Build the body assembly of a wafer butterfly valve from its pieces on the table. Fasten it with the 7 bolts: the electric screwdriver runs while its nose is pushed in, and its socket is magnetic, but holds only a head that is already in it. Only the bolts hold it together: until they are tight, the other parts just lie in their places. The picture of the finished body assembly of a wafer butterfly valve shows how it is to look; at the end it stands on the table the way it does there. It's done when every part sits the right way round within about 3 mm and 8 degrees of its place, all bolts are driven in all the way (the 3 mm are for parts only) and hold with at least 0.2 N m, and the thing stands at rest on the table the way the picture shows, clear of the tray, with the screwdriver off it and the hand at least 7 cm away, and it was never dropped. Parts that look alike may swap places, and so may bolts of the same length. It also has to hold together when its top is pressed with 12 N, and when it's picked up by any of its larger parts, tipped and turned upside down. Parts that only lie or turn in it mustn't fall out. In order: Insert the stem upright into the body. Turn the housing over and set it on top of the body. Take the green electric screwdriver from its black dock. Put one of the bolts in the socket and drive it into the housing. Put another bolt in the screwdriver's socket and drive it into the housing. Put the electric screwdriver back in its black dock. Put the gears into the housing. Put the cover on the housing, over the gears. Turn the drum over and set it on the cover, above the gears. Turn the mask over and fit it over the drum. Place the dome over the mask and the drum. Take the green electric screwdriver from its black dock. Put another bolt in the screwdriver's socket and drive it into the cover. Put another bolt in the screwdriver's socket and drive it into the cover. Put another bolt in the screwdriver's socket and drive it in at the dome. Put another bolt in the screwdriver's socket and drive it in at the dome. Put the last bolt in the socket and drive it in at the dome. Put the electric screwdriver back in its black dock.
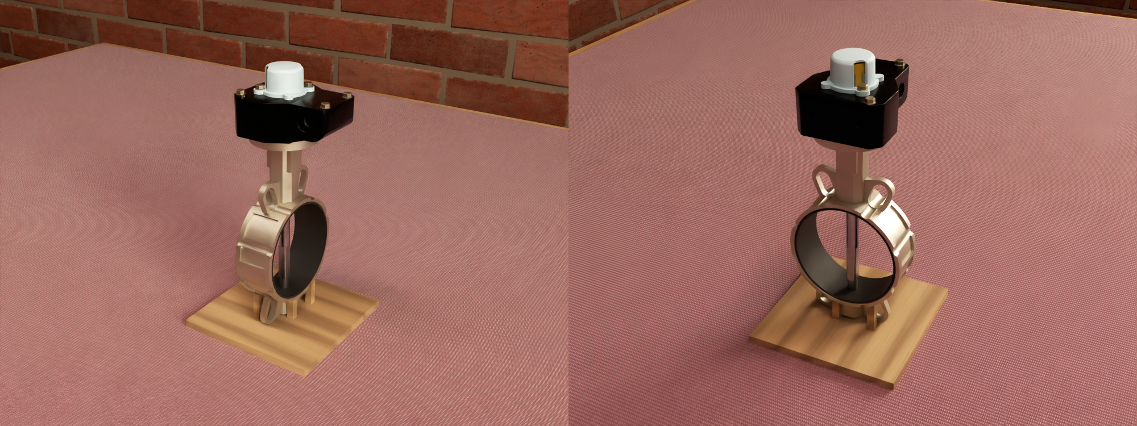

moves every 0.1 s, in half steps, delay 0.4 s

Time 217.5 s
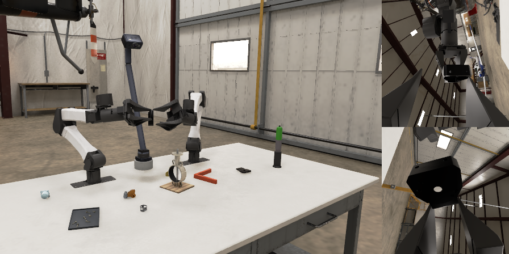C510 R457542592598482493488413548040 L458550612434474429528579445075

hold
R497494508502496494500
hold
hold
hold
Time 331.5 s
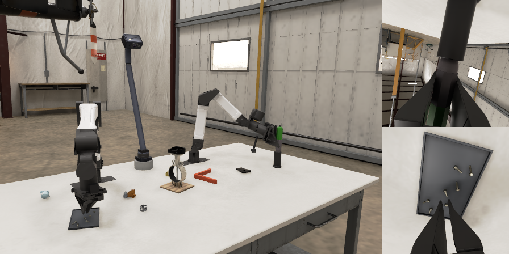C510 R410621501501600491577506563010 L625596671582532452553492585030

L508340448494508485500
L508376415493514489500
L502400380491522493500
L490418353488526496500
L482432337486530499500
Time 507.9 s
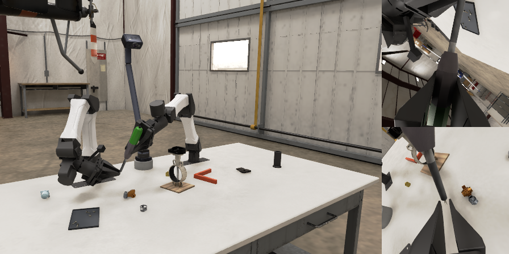C510 R428604560580552530509538408014 L440574546445530422581543460030

hold
hold
hold
hold
hold
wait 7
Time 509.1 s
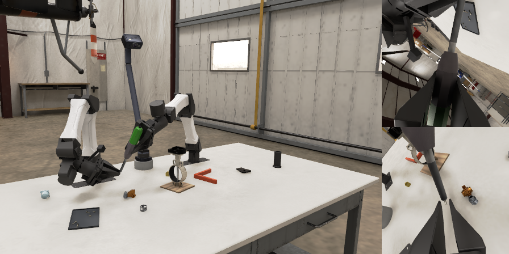C510 R428604560580552530509538408014 L440574546445530422581543460030

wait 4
R498502499500500500500 L502400497473502509500
R494500498 L513390503471498505500
R485496496500498503500 L530374511469496501500
R478488493499496502500 L547356521465494496500
R472480491494494501500 L568332540462490491500
R471474488487488500500 L590304560455488486500
R481472488480480497500 L603286575451486482500
R500472487471474492500 L613284586449486478500
R517476485464468487500 L617298591450484474500
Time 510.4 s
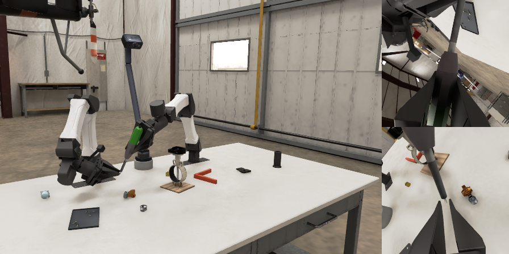C510 R427603559581552529509538408014 L441573547446530422581542460030

R529480489458464485500 L619322595455484470500
R538480494457460484500 L619356598460484467500
R541478496456460481500 L620390603465482463500
R542476495455462480526 L615420602468482463500
R542476492454462477500 L606442598466482466500
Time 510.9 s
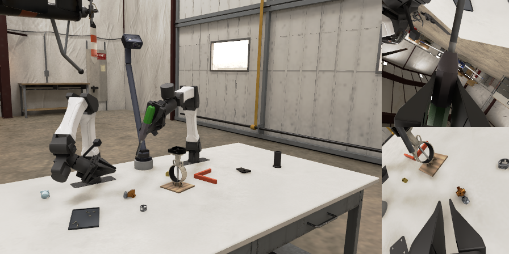C510 R425599556580554528516526405014 L456553558454526415588527460030

R542478492456462476500 L590456583463486469500
R545478492456462476500 L570470560466488476500
R545478494457462474500 L550470536465492483500
R545480497455462473500 L531458512
R547480498456464471500 L518442499
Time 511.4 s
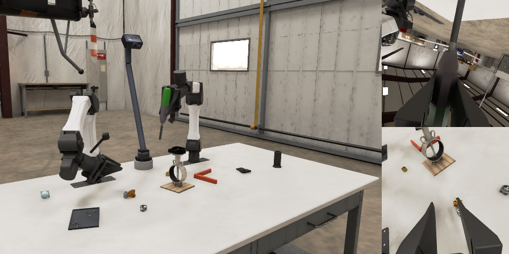C510 R431596556576555535539504408040 L474541575465523409594506466030

R548480500456464471500
R550480501458464470500
R552478502458462470500
R550478504459462468500
R551480506459462468500
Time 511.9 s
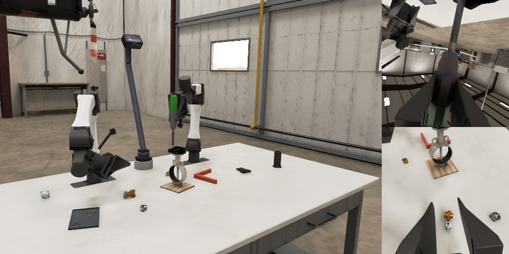C510 R438593557573556539558479421040 L482550584471528408595495469030

R551478509460462467500
R553478511461462465500
R551476512461460465500
R553478513463460463500
R551478516464460465500
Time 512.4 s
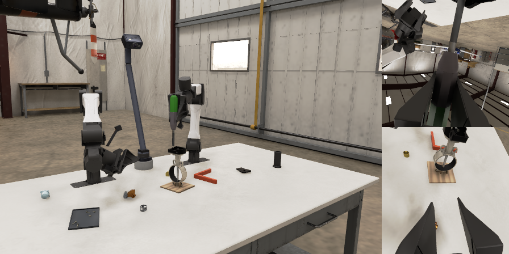C510 R446590559571555543569456442040 L482550584471526408595494469030

R550480521465462463500
R548480522465462463500
R550480524467462461500
R552480525467460461500
R556478526468460460500
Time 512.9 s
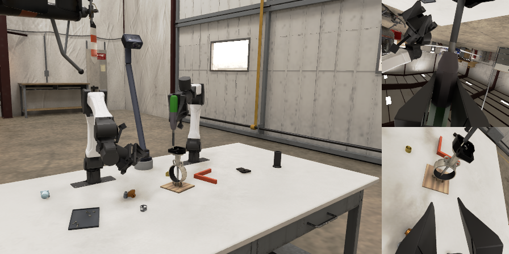C510 R454586563569554548571436469040 L482550584471526408595494469030

R556480529469460458500
R555478533471462459500
R552480531474464459500
R548480527475466463500
R542484520480472467500
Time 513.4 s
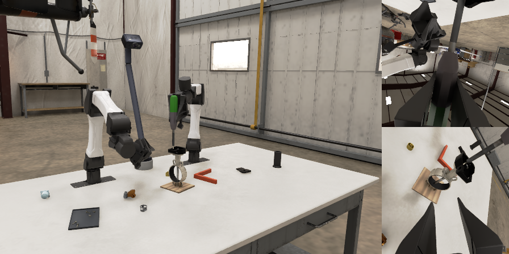C510 R461584568567552554563422497040 L482550584471526408595494469030

R531488512485478473500
R524492506
hold
R514494498497494488500
hold
